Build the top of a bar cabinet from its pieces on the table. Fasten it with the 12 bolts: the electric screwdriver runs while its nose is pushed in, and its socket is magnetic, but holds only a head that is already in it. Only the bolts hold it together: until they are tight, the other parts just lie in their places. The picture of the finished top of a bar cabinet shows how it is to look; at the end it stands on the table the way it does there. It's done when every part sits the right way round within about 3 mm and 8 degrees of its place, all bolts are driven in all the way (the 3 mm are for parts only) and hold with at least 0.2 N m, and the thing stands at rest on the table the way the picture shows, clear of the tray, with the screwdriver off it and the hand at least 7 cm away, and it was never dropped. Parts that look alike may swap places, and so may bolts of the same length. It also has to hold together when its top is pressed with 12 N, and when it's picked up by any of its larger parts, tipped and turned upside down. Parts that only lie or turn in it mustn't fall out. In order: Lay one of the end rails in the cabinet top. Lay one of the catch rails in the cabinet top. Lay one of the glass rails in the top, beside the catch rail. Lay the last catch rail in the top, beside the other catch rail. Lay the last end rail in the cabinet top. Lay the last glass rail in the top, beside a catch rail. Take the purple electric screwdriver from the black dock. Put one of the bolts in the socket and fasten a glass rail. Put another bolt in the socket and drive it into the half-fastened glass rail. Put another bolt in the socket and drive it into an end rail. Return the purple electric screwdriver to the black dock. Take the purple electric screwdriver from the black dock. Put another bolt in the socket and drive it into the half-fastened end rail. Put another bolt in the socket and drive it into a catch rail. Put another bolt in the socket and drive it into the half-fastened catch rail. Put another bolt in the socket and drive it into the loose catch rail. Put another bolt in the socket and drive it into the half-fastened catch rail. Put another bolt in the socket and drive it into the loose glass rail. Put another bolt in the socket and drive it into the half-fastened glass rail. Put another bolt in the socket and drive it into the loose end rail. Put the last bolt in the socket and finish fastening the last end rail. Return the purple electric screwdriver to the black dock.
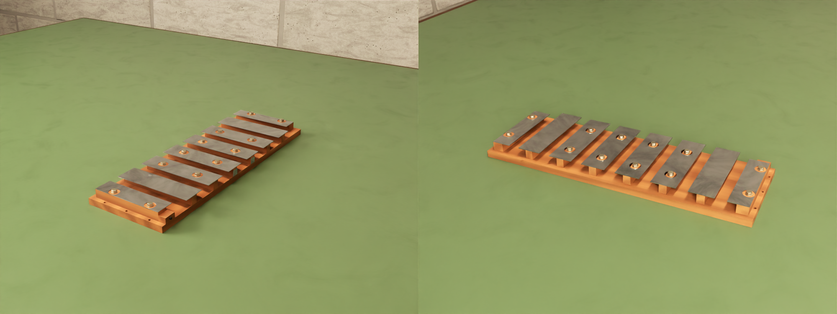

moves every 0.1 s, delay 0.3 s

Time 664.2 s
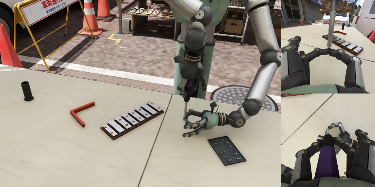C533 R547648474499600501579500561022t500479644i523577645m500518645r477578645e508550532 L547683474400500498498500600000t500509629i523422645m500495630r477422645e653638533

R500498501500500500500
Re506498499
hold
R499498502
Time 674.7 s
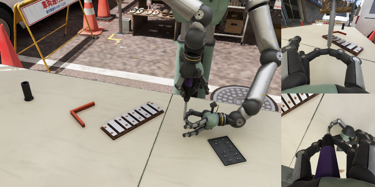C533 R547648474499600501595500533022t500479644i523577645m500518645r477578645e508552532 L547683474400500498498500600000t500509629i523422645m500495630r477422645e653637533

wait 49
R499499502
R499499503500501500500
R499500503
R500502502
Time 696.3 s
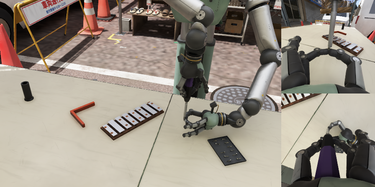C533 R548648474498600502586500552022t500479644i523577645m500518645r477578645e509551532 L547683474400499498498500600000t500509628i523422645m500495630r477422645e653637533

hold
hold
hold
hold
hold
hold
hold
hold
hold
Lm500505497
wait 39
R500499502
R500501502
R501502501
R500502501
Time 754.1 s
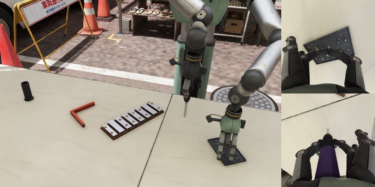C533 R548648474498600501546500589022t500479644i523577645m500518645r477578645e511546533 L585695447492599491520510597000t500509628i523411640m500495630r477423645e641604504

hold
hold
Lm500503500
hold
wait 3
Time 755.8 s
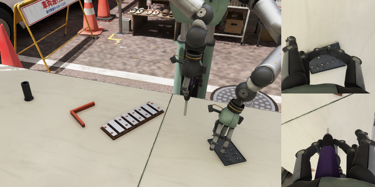C533 R548646474499600502555500584022t500479644i523577645m500518645r477578645e510546533 L573688455451587494511513599000t500509628i523411640m500495630r477423645e661613514

R499494501500507500500 L467497525506498542500
R498493502500507500500 L471498523506499537500
R499494502500506500500 L477497519505499529500t500497500m500506496
R499497502500505500500 L483498514504499520500
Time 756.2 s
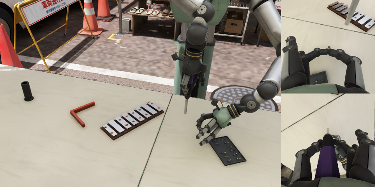C533 R548644474499600501564500577022t500479644i523577645m500518645r477578645e510546533 L556685466408539498500506600000t500508627i523411640m500495631r477423645e662630528

R499500502500503500500 L491499509502500512500
R498502502500502500500
R498503501 L499499502
R499504501
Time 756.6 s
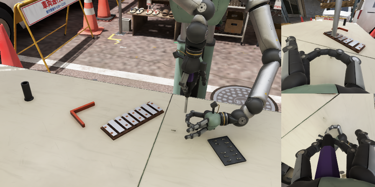C533 R548642474499600502570500571022t500479644i523577645m500518645r477578645e510546533 L547684472400502498498500600000t500507628i523411640m500496630r477423645e652637532

R500503502
R499502502
R499502501
R499501501
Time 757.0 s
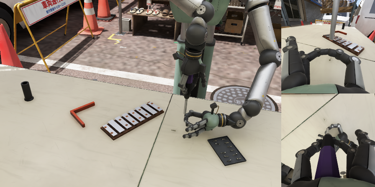C533 R547645474499600502571500571022t500479644i523577645m500518645r477578645e510547533 L547684473400500498498500600000t500507628i523411640m500496630r477423645e652637532

R500501502
R500500503
R500499503
R500498502
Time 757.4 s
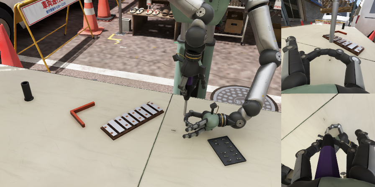C533 R547646474499600502571500571022t500479644i523577645m500518645r477578645e510548533 L547684473400500498498500600000t500507628i523411640m500496630r477423645e652637532

hold
hold
hold
hold
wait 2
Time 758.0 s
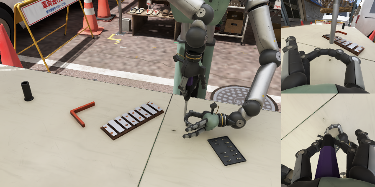C533 R548646474499600502571500571022t500479644i523577645m500518645r477578645e510548533 L547684473400500498498500600000t500507628i523411640m500496630r477423645e652637532

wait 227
R498498502 L499498502499500500500r500499500
R494498505 L498498502494500498500t500500499i500496497m500502498r500492497
R487498508 L498498503487500494500t500503500i500490492m500497499r500482490
R478499514499501500500 L496497504477502490500t500505501i500491494m500493500r500482489e514490493
R470500519 L494497504469504486500i500491493r500484488
R464500524500501500500 L493497503462507482500i500493494m500496501r500490492
R459499528500502500500e458493516 L493497504456511480500i500496496
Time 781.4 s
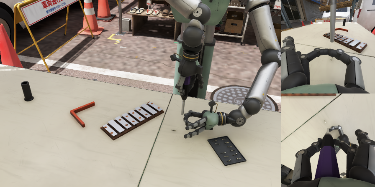C533 R542647477498600501571500570022t500479644i523577645m500518645r477578645e503547534 L546684474400509499501520598000t500509628i523404635m500493630r477408637e656635532

R459499528500502499500 L493498504456515479500
R459499528 L493498504457518479500t500501500i500497497
R459499527500501500500 L493497503459521480500
R459499526500502500500e466495523 L492498504461525479500
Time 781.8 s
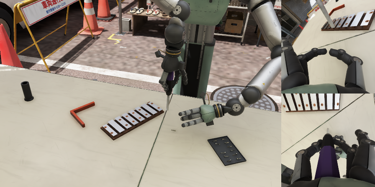C533 R527647486499600500573501569022t500479644i523577645m500518645r477578645e488545538 L543684474406534500523565573005t500512629i523400631m500489630r477398630e661629527

R460500525 L492498504463528479500
R462500524500501500500 L493498503465531479500
R465500522500502500500 L493498503467534479500
R471498518 L492498503471536479500e458465475
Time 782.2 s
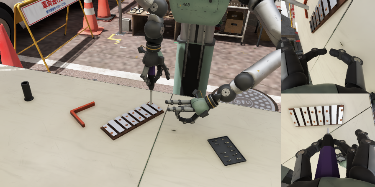C533 R507648498500600500574500567022t500479644i523577645m500518645r477578645e467542551 L540684476424565500565576502006t500512629i523399631m500489630r477398629e657614513

R479497513 L492498504474538479500
R487498508 L492498504477540479500
R495499504 L493499504480542479500
R499498502 L492498503483544479500
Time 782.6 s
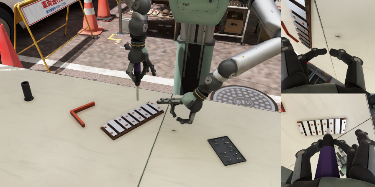C533 R495648505500600500575500566022t500479644i523577645m500518645r477578645e458542559 L537684476446584500569545442006t500512629i523399631m500489630r477398629e646603504

L492500503487543479500
L492501503491542480500e429475511
L494504503495535483500
R502498501499500500500 L496505503497527487500
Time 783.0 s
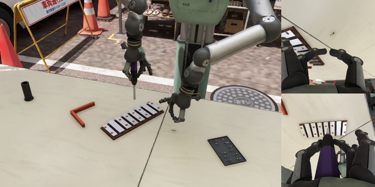C533 R492648506500600500575500566022t500479644i523577645m500518645r477578645e455542562 L534685477479598500516504401006t500512629i523399631m500489630r477398629e615586499

L498506503499517492500
L500506502500509496500
L501504502
hold
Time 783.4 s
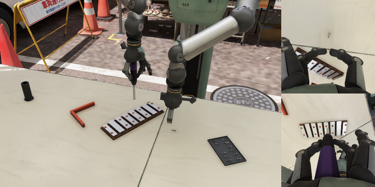C533 R492648506500600499575500566022t500479644i523577645m500518645r477578645e455542562 L532687478499600500474500403006t500512629i523399631m500489630r477398629e594582505

hold
hold
hold
L502499501
hold
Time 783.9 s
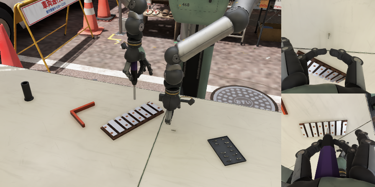C533 R492648506500600499575500566022t500479644i523577645m500518645r477578645e455542562 L532688478501600501471501404006t500512629i523399631m500489630r477398629e592583506

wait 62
L502500501
L503503500499501499500
L505508500
L507514499499501498500
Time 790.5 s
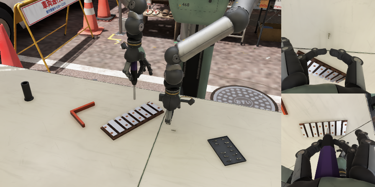C533 R492648506500600499575500566022t500479644i523577645m500518645r477578645e455542562 L532688478501600501472501404006t500512629i523399631m500489630r477398629e592583506

L510519498499502497500
L510520500499502498500
L509517500498501498500
L506512501
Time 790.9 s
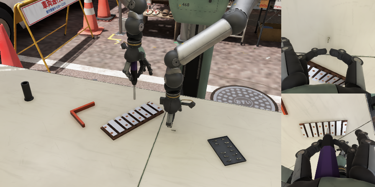C533 R492648506500600499575501566022t500479644i523577645m500518645r477578645e455542562 L535695477504600499469501405006t500512629i523399631m500489630r477398629e590586508

L503507501
L502505501
L502505501
L501504501
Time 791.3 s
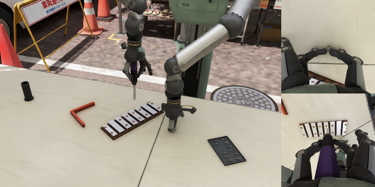C533 R492648506500600499575500566022t500479644i523577645m500518645r477578645e455542562 L537701477506600498468500405006t500512629i523399631m500489630r477398629e589590509

L501502501
hold
hold
Lt500499501i500498498m500501501
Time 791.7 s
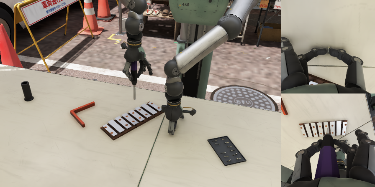C533 R492648506500600499575501566022t500479644i523577645m500518645r477578645e455542562 L537703477506600498468500405006t500512628i523399631m500489630r477397629e588592510

Lt500496501m500504501
hold
Lt500496500m500505500
Lt500496500m500505500
L501500502t500500499m500502499
L501499502t500499499i500500499m500504498r500504503
